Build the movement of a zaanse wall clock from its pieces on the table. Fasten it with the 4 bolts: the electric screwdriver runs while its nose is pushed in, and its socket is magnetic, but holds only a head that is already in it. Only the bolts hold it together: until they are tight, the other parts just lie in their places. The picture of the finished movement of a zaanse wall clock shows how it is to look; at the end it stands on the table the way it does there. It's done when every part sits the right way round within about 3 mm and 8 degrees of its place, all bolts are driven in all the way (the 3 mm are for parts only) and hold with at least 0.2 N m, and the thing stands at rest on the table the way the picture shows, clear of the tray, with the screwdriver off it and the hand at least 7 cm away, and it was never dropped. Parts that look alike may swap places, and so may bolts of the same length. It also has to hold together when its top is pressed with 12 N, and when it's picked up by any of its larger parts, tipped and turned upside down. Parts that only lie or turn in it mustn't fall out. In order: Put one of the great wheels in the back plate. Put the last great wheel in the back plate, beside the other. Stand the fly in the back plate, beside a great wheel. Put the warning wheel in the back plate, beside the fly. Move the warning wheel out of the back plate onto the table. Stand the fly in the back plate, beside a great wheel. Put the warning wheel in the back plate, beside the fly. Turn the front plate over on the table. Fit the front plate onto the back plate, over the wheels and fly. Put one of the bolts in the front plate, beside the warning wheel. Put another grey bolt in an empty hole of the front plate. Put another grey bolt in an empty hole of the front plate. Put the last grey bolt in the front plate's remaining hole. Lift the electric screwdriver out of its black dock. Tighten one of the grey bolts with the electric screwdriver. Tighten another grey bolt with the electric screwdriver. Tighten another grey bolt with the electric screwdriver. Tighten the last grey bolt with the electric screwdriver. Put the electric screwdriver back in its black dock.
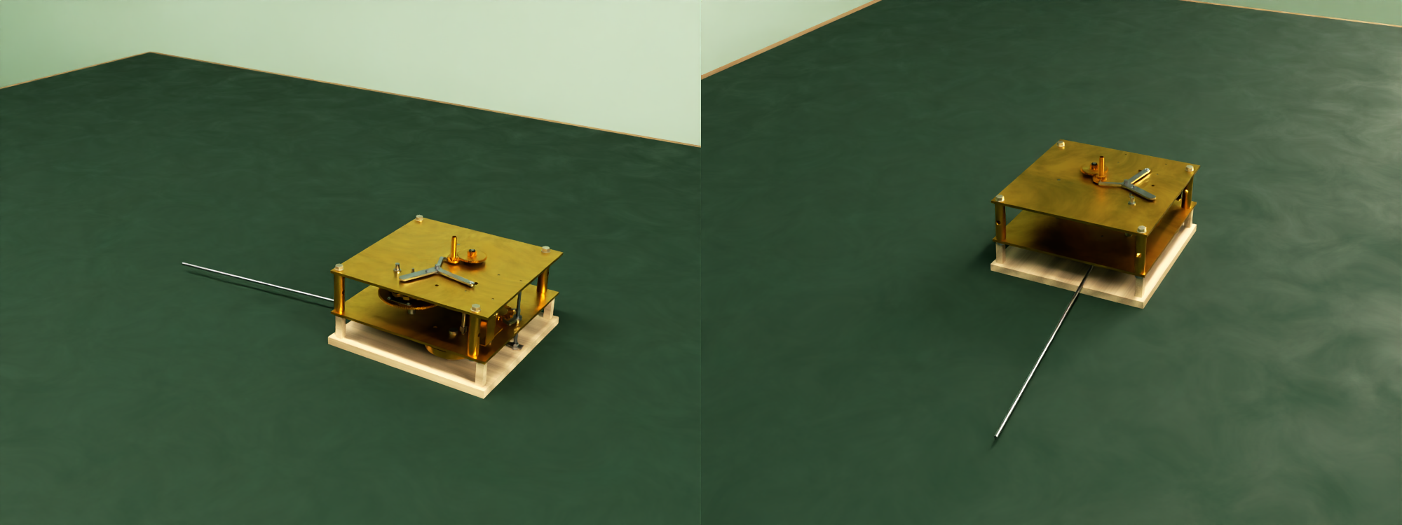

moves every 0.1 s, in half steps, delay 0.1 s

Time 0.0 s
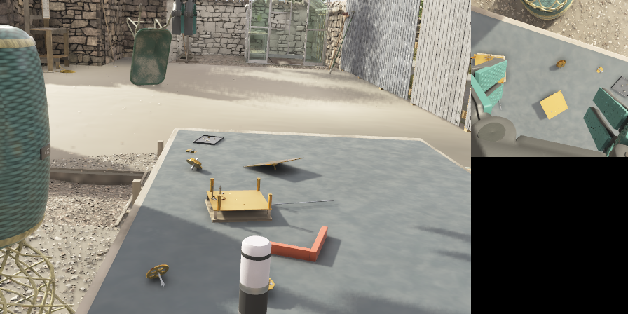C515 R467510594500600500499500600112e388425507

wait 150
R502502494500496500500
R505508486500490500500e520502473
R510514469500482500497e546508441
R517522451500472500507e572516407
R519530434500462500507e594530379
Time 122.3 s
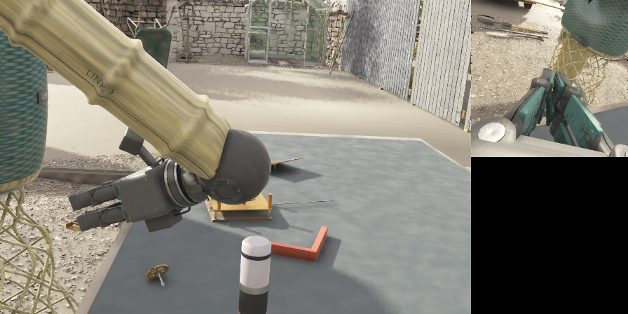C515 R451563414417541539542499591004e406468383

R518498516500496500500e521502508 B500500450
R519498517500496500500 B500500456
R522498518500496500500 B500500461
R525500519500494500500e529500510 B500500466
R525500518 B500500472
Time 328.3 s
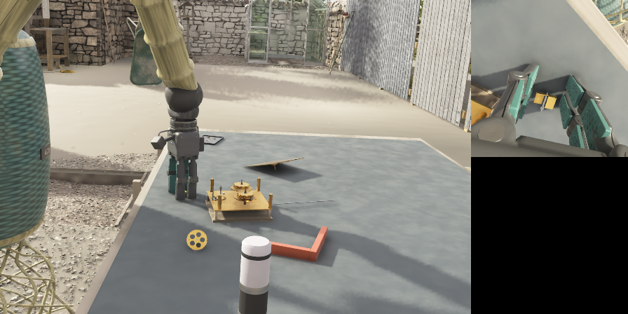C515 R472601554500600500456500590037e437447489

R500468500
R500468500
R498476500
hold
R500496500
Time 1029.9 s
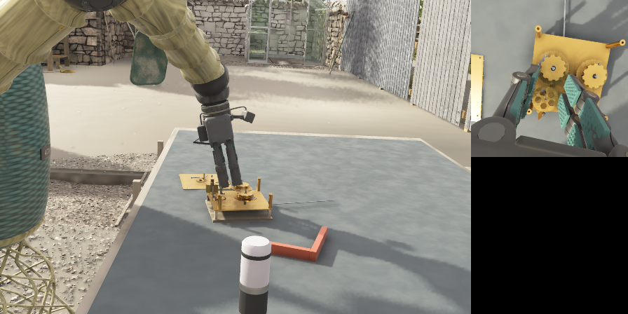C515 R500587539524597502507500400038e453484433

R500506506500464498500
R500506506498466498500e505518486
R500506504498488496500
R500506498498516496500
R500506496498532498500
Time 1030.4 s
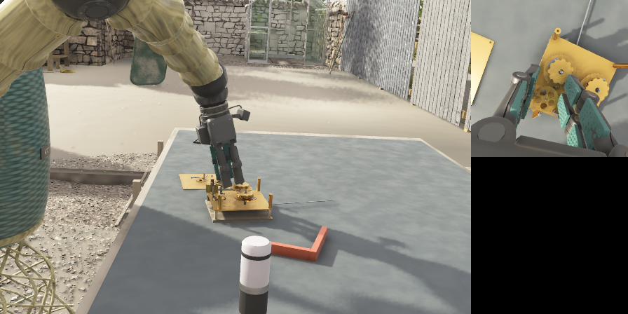C515 R500587540525597507528499404038e452487429

R502506496498536498500e504484526
R502506496500538498500
R500506496502536498500
R500506498502512496500
R500506502502482496500e499514482
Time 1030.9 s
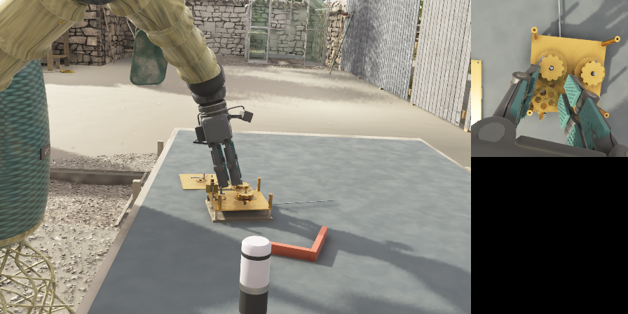C515 R500587538527596498497499400038e452482434

R500506504502466498500
R500506506500464498500
R500506506500464498500
R500506506500464498500e500520478
R500506504500474498500
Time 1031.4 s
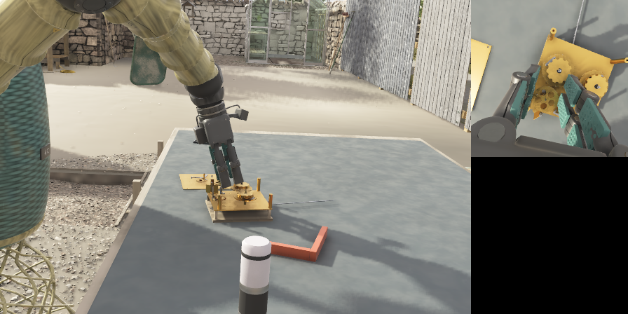C515 R500587540528596508531499405038e451486428

hold
hold
hold
hold
hold
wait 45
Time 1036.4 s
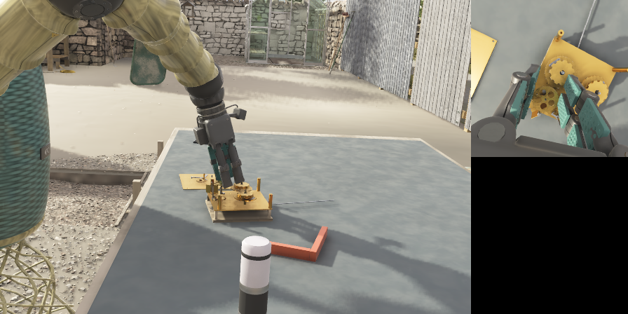C515 R500587540528596509535499406038e451487428

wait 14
R500506498502500500500
R498504496506502500500
hold
hold
hold
hold
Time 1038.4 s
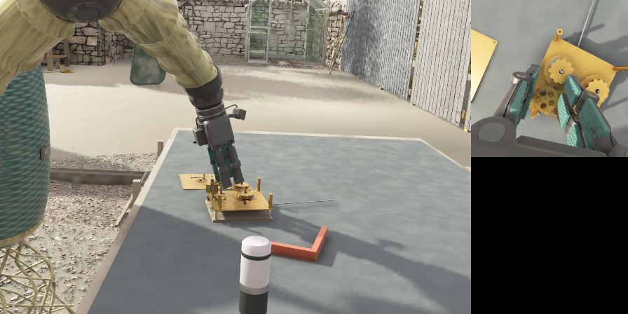C515 R499586539528595512534502406038e450488426

R500504500
hold
hold
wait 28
R500504500500500500514
R500504500500500500507
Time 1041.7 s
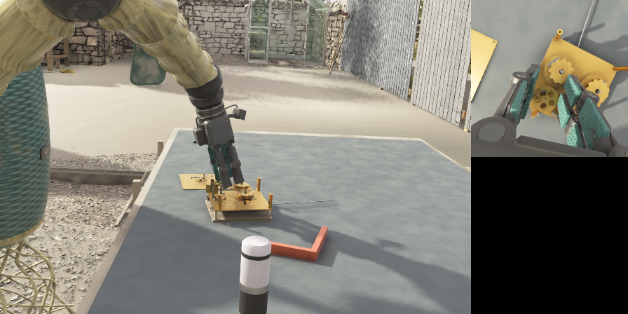C515 R499586539528595512534502406038e450488426

hold
hold
hold
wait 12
R500498500
R500496500500500500504
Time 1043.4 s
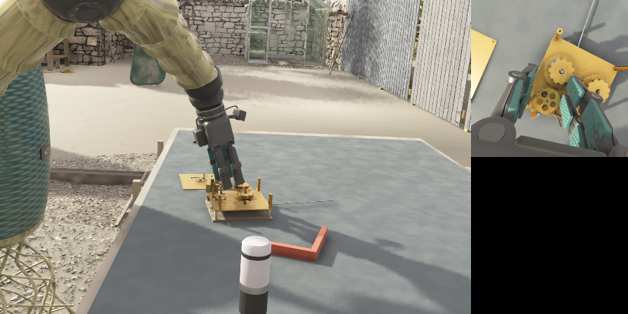C515 R499587539528595512534502406045e451488426

R500492500
R500488502500500498505
R498484500500500500500
R496480498500500502508
R488480495498500502500
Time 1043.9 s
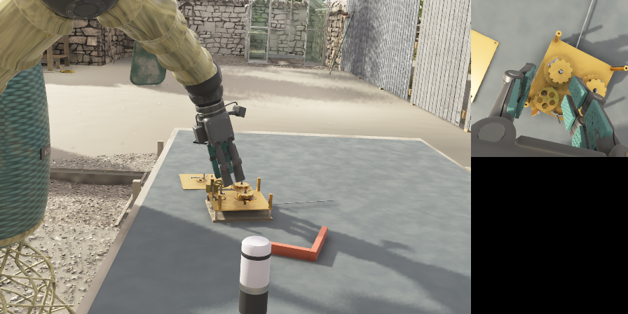C515 R499584539528595512534502406050e449486425

R477486490496500504510e489498489
R467494482497500508500
R458504477495500510506
R454510475495500510500
R456512479495502510500
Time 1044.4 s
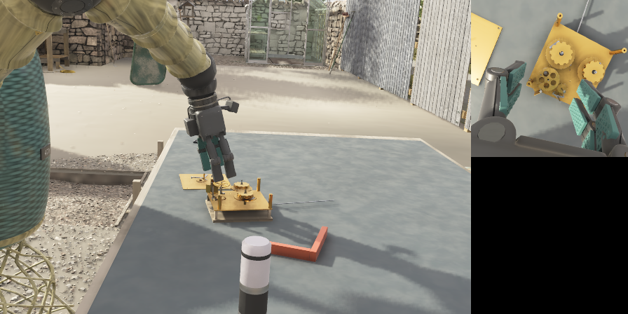C515 R492582535523597509534501406078e446485422

R467510484497502508503
R479506489496500506500e499506492
R488502495
hold
R498500500500500502500
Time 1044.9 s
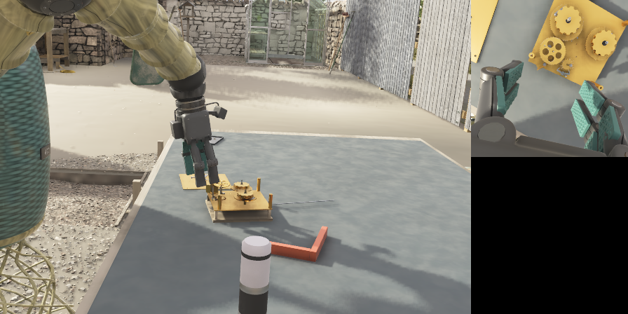C515 R484584531517598506533500406080e444486419

hold
hold
hold
R500500502
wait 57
R500500500500500500497
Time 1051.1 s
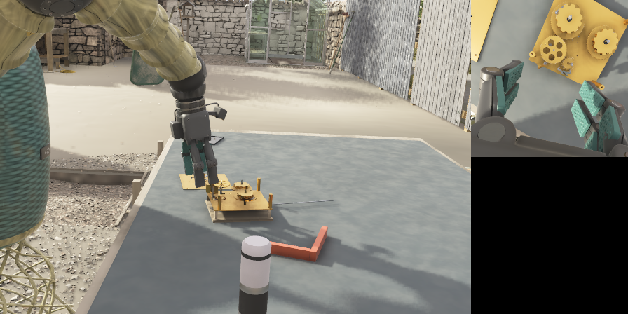C515 R484584531516599506533500406080e444486419

R504500502
R510500505502500500490
R521498511504500500500
R531496516506500502491
R539498519508498501500
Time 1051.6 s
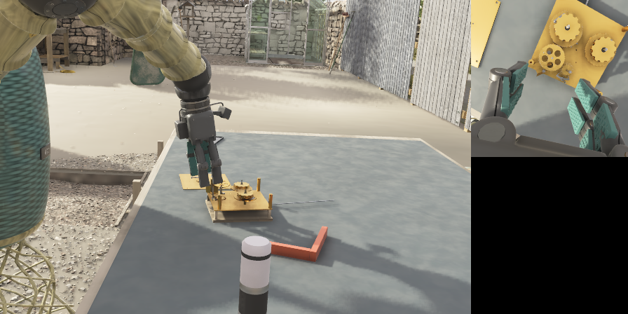C515 R487584533516598508533502406065e445487420

R546498521510498501494
R542500521510500501500e518524501
R535502518508500501497
R527506512506500500500
R517510507504500500500
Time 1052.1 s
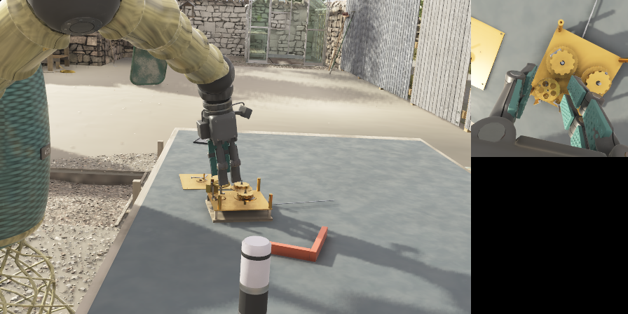C515 R498584538514598516534511406047e450491421

R510516505
R504512502
R500506500
R498504500500500498503
R498504500500500500503
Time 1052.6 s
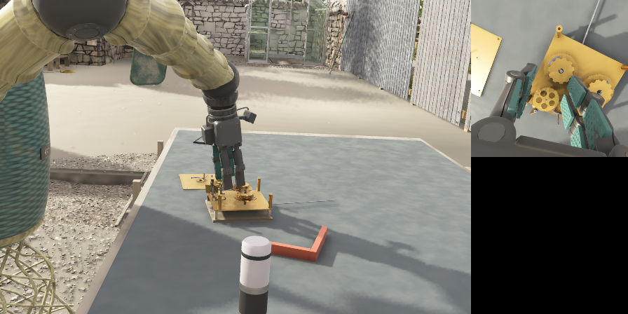C515 R500587538514598517534512407047e451493422

R498500500500500500496
hold
hold
hold
hold
hold
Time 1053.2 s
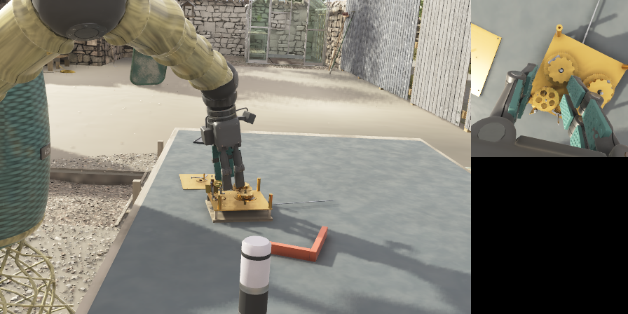C515 R500587538514597517534512407046e451493422

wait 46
R500500500498500500500
hold
R500500500498500498500
R500500500
hold
hold
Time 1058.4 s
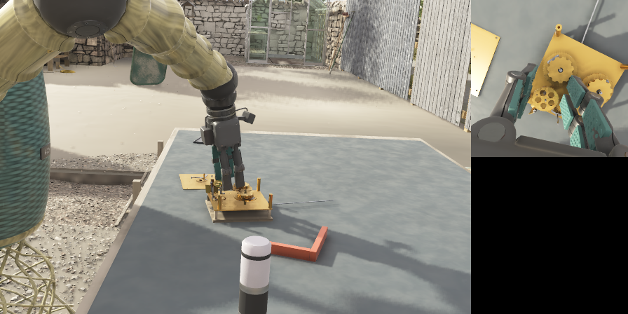C515 R500587538515598516534510407046e451492422

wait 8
R500500500500500500496
hold
R500500500500500500496
hold
hold
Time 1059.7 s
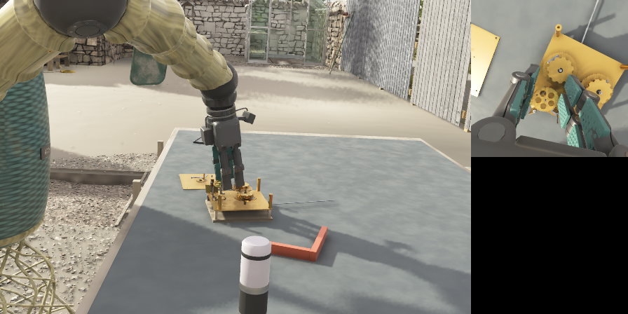C515 R500587538515598516534510407039e451492422

hold
R500500502500500500497
R500500502500500500507
R500500502500500500506
hold
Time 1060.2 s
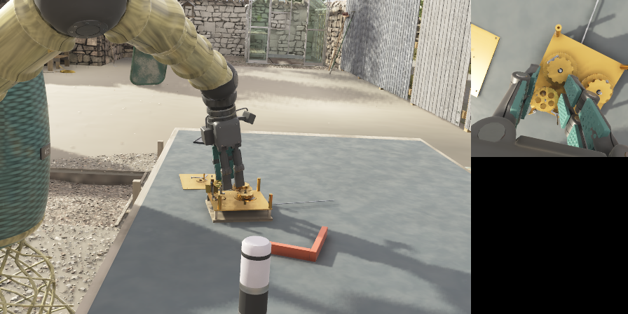C515 R500587538515598516534510407038e451492423

hold
hold
hold
hold
hold
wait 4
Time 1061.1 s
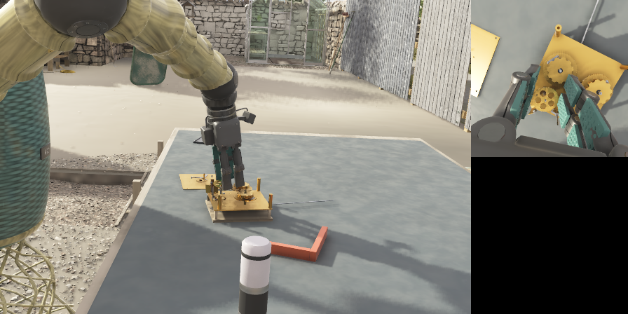C515 R500587538515598516534510407038e451492423

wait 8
R498500502500500500500
R498500502498500500500
R498500504496500498500
R500500504496502498500
R500500504496502498500
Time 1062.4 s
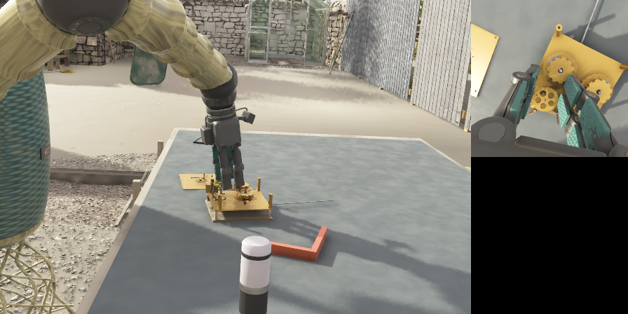C515 R500587538515598514534508406038e452491424

R500500504
R500500506496500498500
R500500506496500498500
R500500506496500498500
R500500506496502498500
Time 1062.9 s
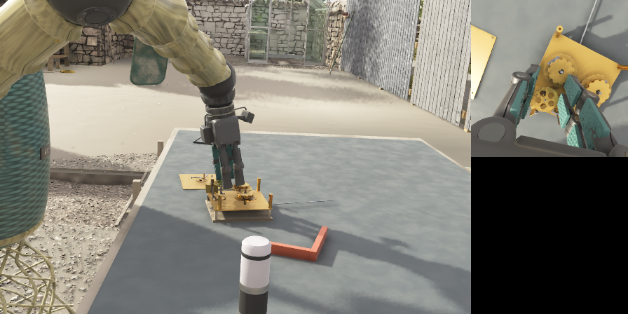C515 R500587539517598509534503406038e453488428

hold
R498500504
R498500504500500500500e502506498
hold
hold
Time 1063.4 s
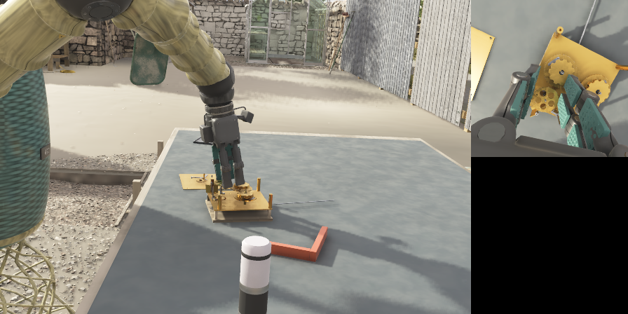C515 R500587540518598506533500406038e453487430

hold
hold
hold
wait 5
R498500502502500500490
hold
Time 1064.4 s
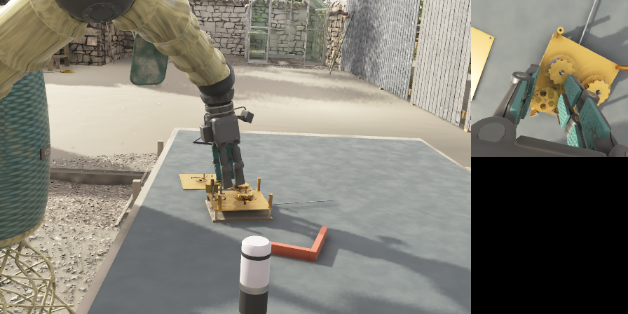C515 R500587540518598506533499406038e454488430

hold
hold
hold
hold
hold
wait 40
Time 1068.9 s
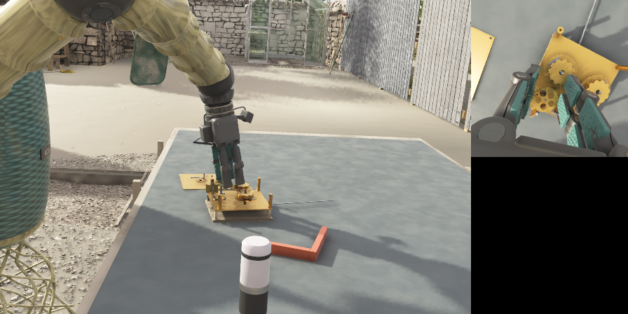C515 R500587540518598506533499406038e453488430

hold
hold
hold
hold
hold
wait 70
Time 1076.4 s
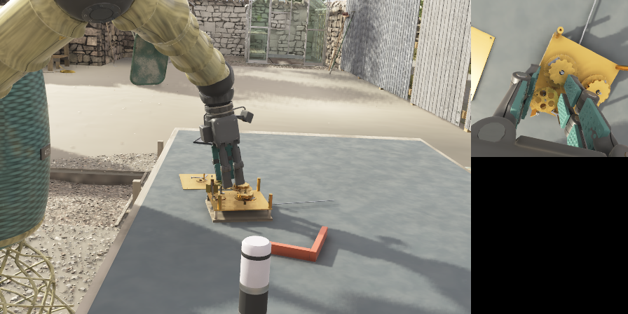C515 R500587540518598506533500406038e453488430

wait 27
R500500504500500500500
R500500504498498498500
hold
R500500504500498498500
R500500502
